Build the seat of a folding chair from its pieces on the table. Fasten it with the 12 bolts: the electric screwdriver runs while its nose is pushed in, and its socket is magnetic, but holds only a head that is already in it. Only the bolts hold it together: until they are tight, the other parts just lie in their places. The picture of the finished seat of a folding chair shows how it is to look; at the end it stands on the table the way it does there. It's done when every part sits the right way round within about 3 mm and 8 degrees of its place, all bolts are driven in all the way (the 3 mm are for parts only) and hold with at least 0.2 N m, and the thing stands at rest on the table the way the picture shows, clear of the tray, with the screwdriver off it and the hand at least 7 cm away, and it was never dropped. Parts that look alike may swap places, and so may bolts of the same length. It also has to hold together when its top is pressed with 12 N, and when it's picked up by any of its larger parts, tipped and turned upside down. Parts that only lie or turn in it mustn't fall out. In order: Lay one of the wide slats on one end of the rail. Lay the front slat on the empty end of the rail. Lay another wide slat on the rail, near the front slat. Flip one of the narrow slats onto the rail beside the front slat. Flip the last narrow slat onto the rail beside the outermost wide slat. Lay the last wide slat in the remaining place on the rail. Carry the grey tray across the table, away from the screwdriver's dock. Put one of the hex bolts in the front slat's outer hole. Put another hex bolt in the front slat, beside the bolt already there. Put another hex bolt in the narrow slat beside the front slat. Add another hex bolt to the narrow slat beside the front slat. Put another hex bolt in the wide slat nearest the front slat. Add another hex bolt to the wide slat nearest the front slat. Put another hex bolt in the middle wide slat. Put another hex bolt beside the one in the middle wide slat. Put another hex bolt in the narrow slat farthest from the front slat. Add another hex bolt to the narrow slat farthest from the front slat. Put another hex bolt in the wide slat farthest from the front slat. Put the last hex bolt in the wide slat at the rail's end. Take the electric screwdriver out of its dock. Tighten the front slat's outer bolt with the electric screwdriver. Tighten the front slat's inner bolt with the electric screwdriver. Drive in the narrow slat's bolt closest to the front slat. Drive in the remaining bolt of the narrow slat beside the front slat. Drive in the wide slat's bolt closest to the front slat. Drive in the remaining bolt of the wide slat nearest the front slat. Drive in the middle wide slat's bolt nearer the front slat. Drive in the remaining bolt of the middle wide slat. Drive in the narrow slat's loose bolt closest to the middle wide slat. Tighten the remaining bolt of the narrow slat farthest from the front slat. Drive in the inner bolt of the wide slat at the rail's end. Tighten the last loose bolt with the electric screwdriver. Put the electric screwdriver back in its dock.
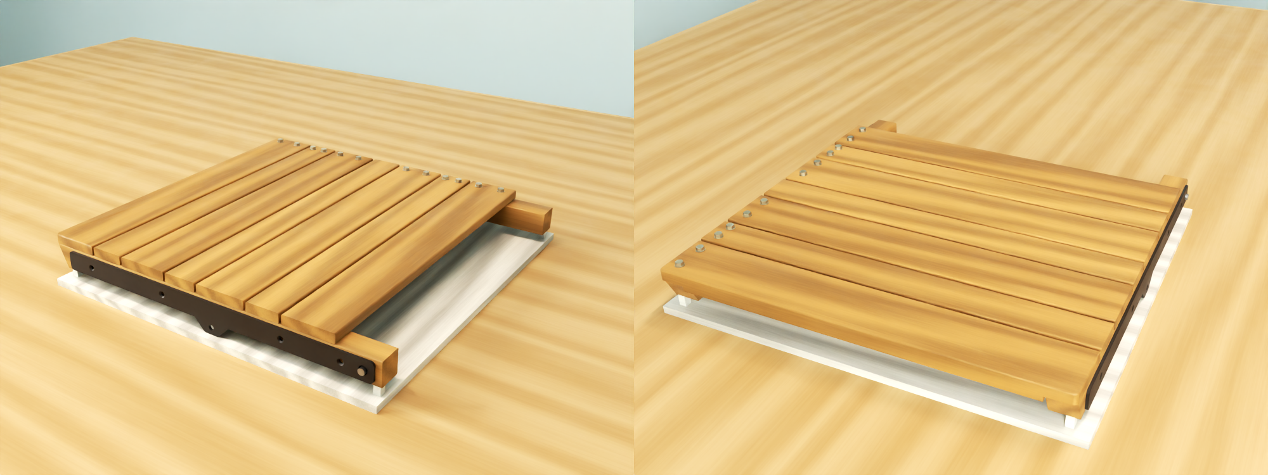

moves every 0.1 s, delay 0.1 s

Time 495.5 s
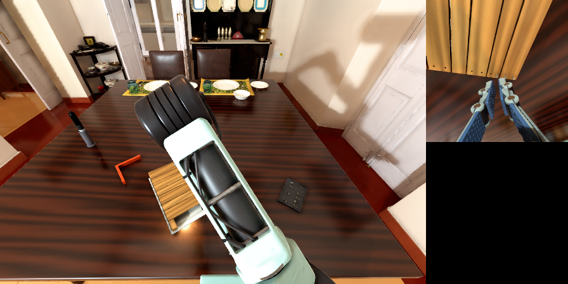C541 R488644404519593532413501550010e486533307

hold
hold
hold
hold
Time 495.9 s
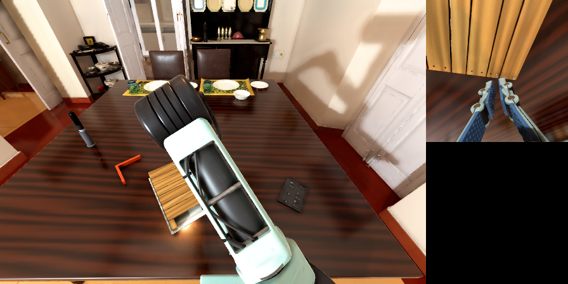C541 R488644404519593532413501550010e486533307

hold
hold
hold
hold
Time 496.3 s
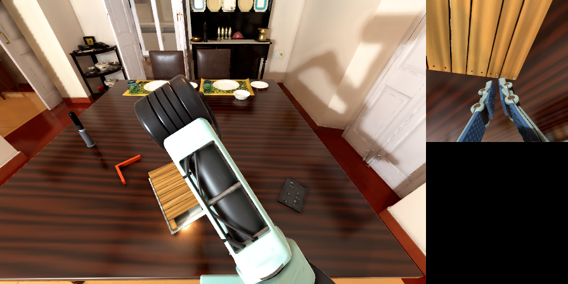C541 R488644404519593532413501550010e486533307

hold
hold
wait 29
R501499500
R503494499500501501500
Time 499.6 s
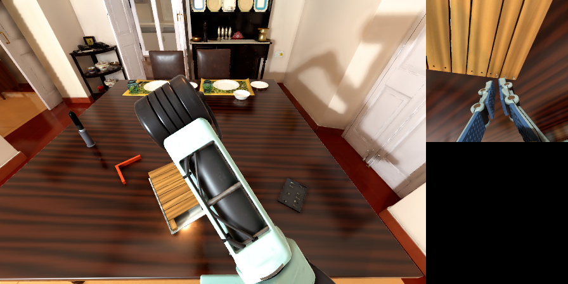C541 R488644404519593532413501550010e486533307

R508490496501503503500
R519494490503507508500
R530501484505511512500
R539504480506515516500
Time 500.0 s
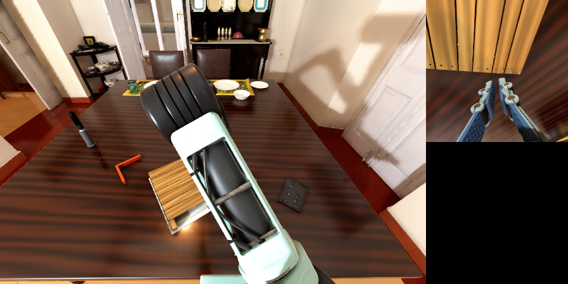C541 R494642401514593534418493556010e490529305

R542505478505516518500
R541505478504516518500
R539505479503515517500e558480500
R534504482503513515500e554486500
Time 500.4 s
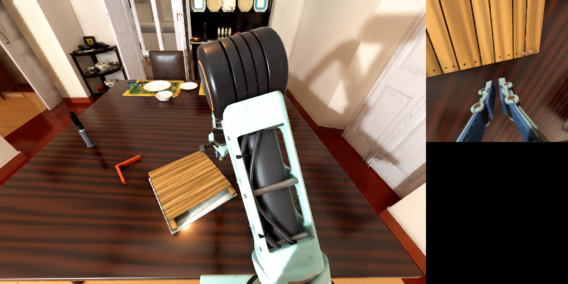C541 R514645390497592540441466573010e515516303

R528503486502510513500
R524503488501509511500e546495498
R525503488500509510500
R523503488500508510500e548499495
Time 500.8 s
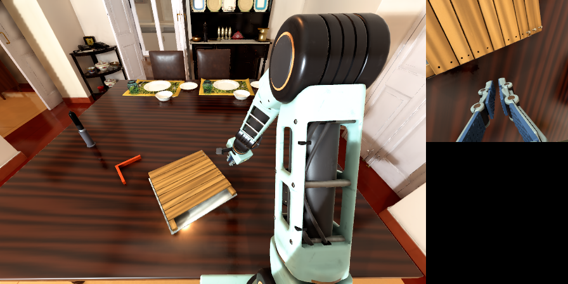C541 R524646385489590543457457579010e531513302

R524503487500508511500e551501493
R524503487500508511500e550503491
R525502487500508512500e547505488
R533503483500511516500e547506485
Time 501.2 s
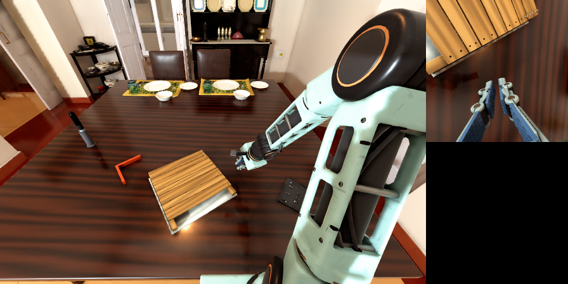C541 R534647380480587545474451583010e552513300

R542505480500514519500
R546505478499515521500
R546506476498514522500e537512486
R546506476497514522500
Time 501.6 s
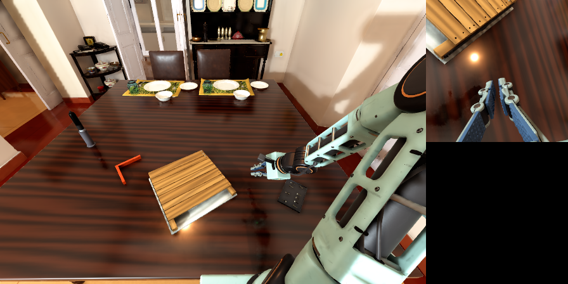C541 R554649370464578550511450586010e574517292

R547507475496514522500
R545506476495512522500
R546506476494512523500
R546506477494512522500
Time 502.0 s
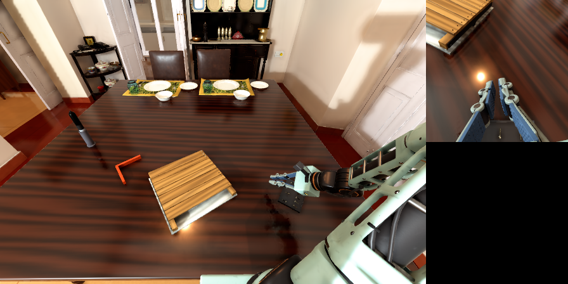C541 R574652359449567554542465584010e588526288

R546507476493512522500
R543506477493510521500
R539507479494509520500
R531511484495507516500
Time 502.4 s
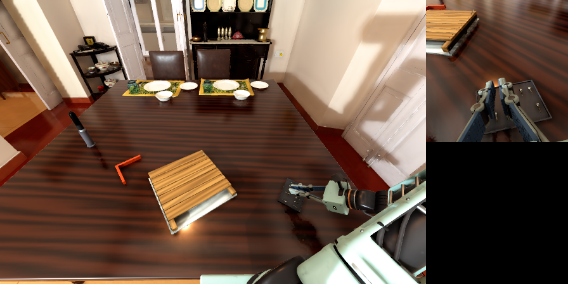C541 R593654349438555557562490577010e602538285

R522516488496504511500
R511518495498502506500
R504517499
R500510500
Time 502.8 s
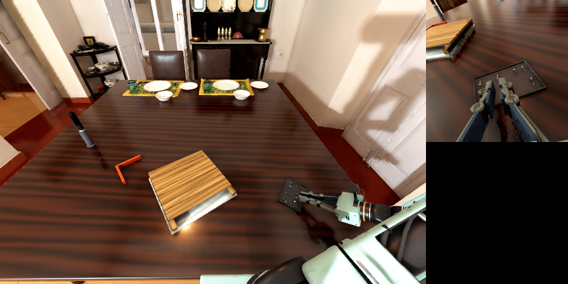C541 R599662346434549557566501575010e609549285

hold
R500500501
R500500501
hold
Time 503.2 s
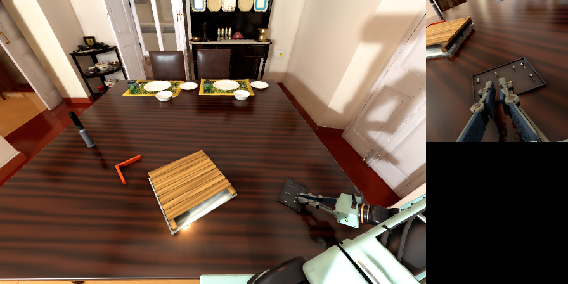C541 R599662346435550557566500575010e609549285

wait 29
R499500501
R494500506
R487501511
R483501515
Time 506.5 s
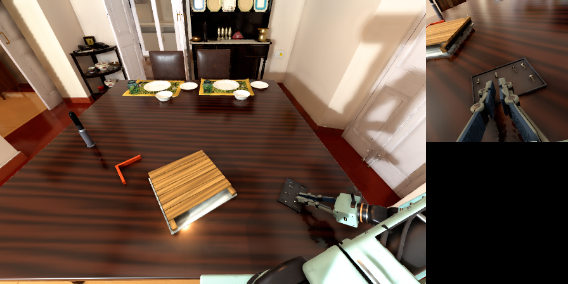C541 R598662347435550557566500575010e609549286

R482501516
R485501513
R490503508
R496504504
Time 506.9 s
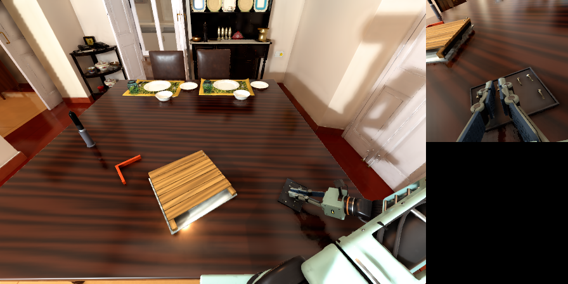C541 R590663353435550557566500575010e607548290

R499504502
R500503500
R500503500
R500503500
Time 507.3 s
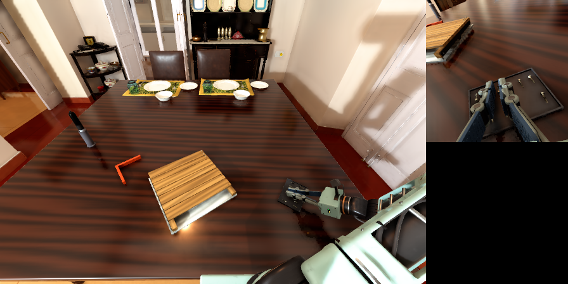C541 R590665354435550557566500575010e607549290

R500503500
R500502500
hold
R500501500499500500495
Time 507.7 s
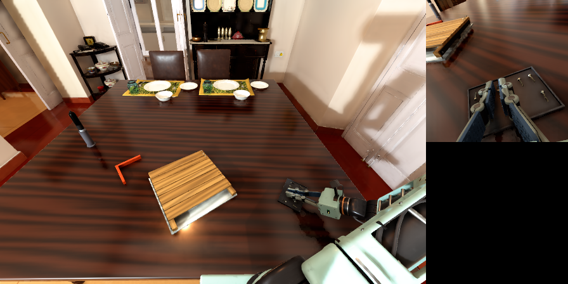C541 R590665354435550557566500575010e608550290

R500501500499500500495
R500501500500500500495
hold
hold
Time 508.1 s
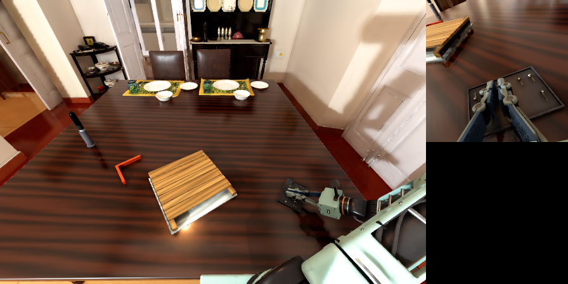C541 R590666354435550557566501575006e608550290

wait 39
R500493500
R500483500500500499500
R495475503501499496500
R488473506502497493500
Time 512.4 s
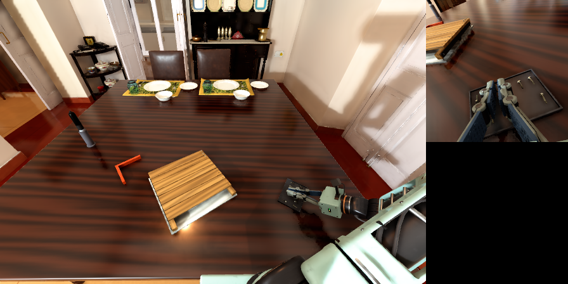C541 R590661354435550557566500575006e604544289

R476479512504494487500
R465487518507491480500
R457493522508489476500e470469502
R455496522508488475500
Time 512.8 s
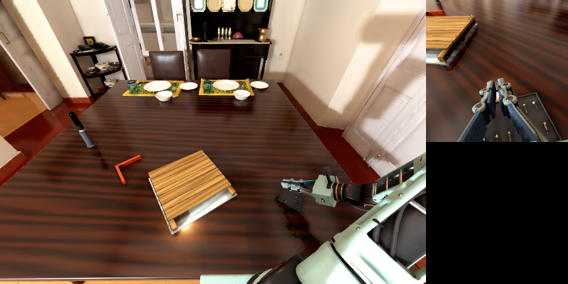C541 R580653359441558556558483580006e596533290

R454496522507486474500
R452496522506485474500
R453496522505485475500
R452497522504484474500
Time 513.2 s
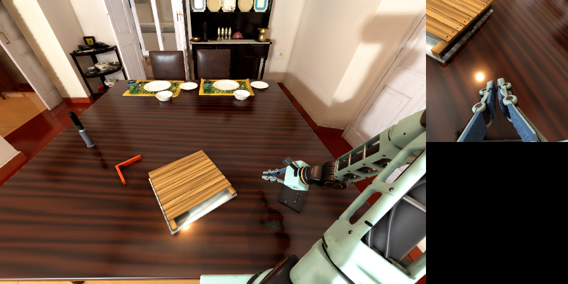C541 R560652369456573553530457585006e582523292

R454497521503484475500
R454497521502483475500
R460497520501484479500e490503513
R467497516501487483500e505509511
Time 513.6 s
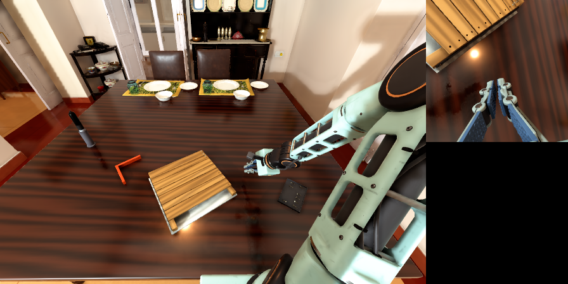C541 R538650380476585547484449584006e568518300

R475497512500489486500
R472497515500488486500
R463497519499485482500
R456497522498482479500
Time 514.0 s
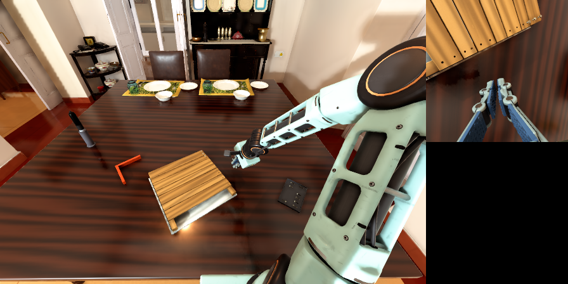C541 R526649385486589544462454580006e566521305

R452497522497481478500
R452498521495481479500
R454498520495482480500
R457499518495483482500
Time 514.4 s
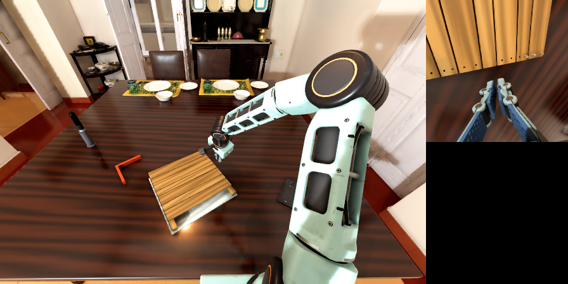C541 R504648395505593536427479565006e550532323

R465502514496486486500
R477506510497490490500
R488511506499494495500
R495513502500498498500
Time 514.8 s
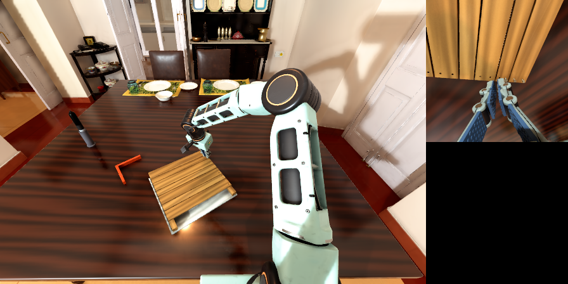C541 R491649400516593532414497551006e539539331

R500508501
hold
R500501500
hold
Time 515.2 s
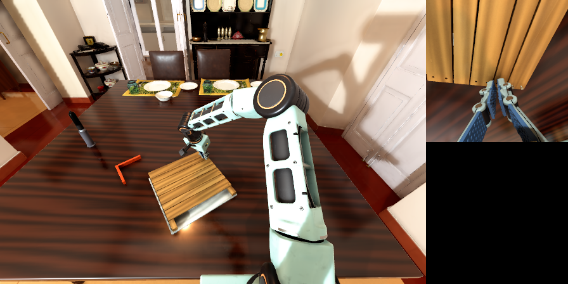C541 R490652401518593532413499550006e537541333

hold
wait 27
R500501500
R500502500
R500503500
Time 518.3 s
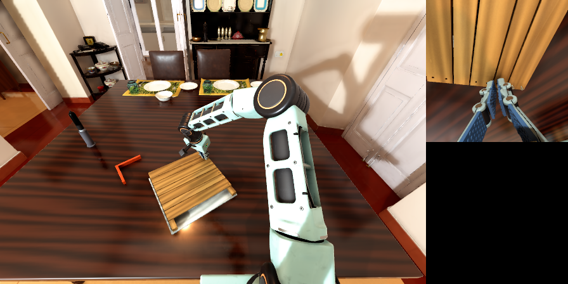C541 R490653401517593533413499550006e537542333

R500503500
R500503500
hold
R499503500
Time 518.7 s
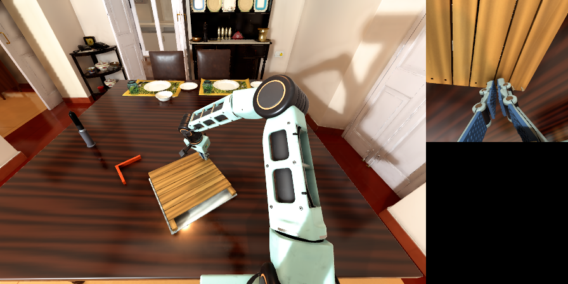C541 R490653401518593533413499550006e537542333

hold
R499502499
hold
R500502498
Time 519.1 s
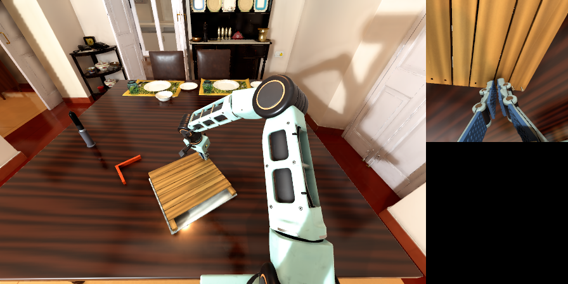C541 R490653401518593533413499550006e537542333

R501502498
R502502499
R502502500
R501502501
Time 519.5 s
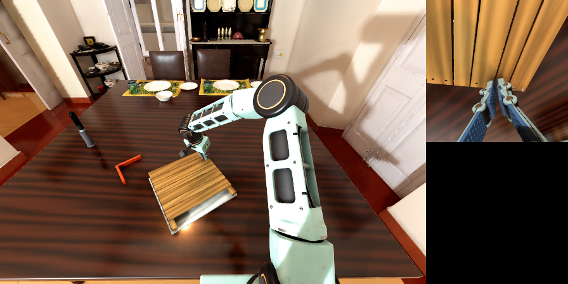C541 R490653401517593533413499549006e537542333

R500501501
hold
R499500501
R499501500
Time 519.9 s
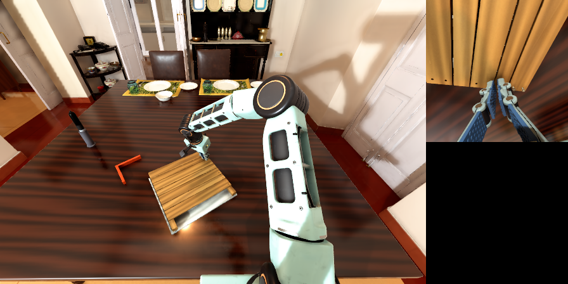C541 R490654401517593533413499550006e537542333

R500502500
hold
hold
hold
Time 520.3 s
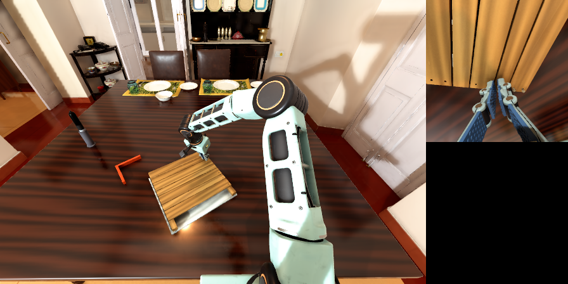C541 R490654401517593533413499550006e537542333

hold
Re494495497
hold
hold
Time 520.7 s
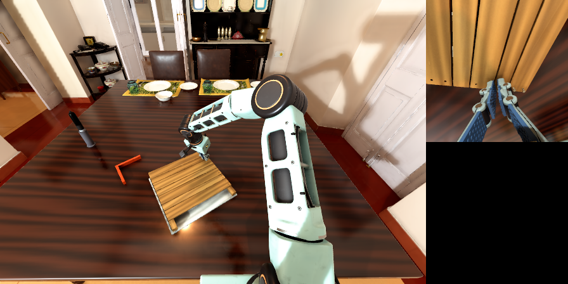C541 R490654401517593533413499550006e536541332

R500500500500500500504
hold
hold
R500492500
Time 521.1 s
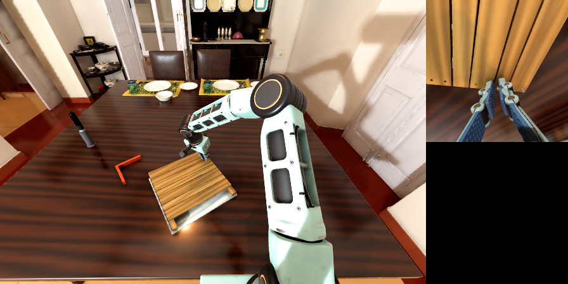C541 R490654401517593533413499550010e536541332

R500481500
R500476500
R500479500
R501487500
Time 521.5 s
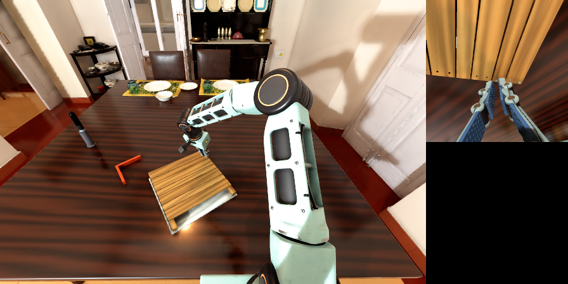C541 R490646401517593533413499550010e537537329

R500495500
hold
hold
hold
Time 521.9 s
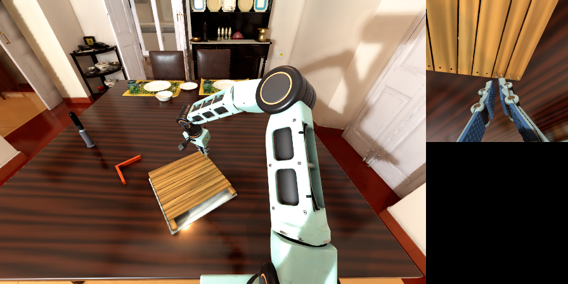C541 R490644401517593533413499550010e537536329

hold
hold
hold
hold
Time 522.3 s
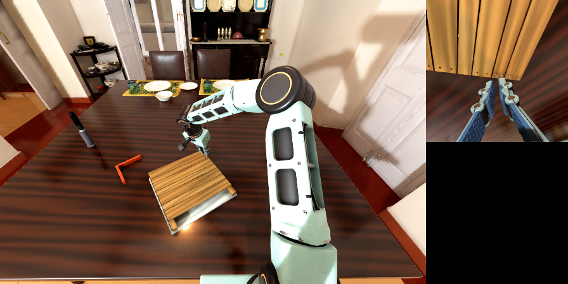C541 R490644401517593533413499550010e537536329

hold
hold
hold
hold
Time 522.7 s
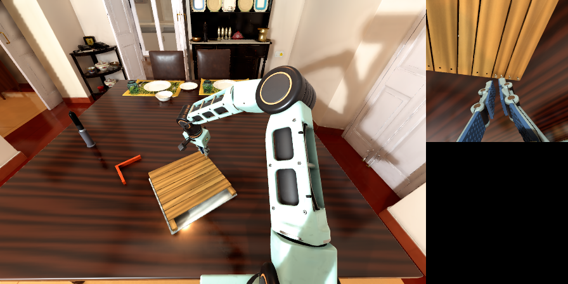C541 R490644401517593533413499550010e537536329

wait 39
R500499500
R503494499500501501500
R507491496501503503500
R516494490503507508500
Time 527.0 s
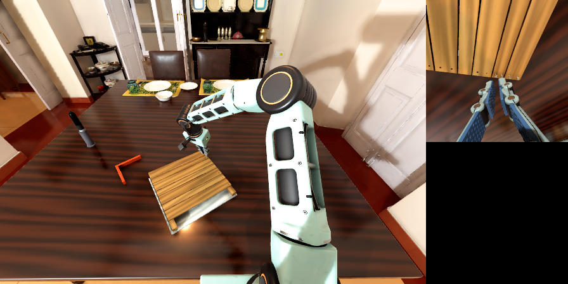C541 R491643401517593533414498551010e539534327

R525501484505512514500
R534505479506515518500
R540506475505518521500
R543506473504520523500
